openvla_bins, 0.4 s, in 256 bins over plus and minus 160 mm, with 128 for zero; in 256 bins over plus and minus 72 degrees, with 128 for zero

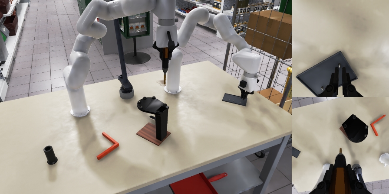R 98 -210 1096, 2 84 55, -98 12 -13, 30. L 644 -11 1452, 2 83 55, 53 46 -71, 8. Camera 856, -3 -83 -55

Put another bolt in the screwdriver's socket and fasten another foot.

128 128 128 128 128 128 58 122 139 131 128 119 122 26
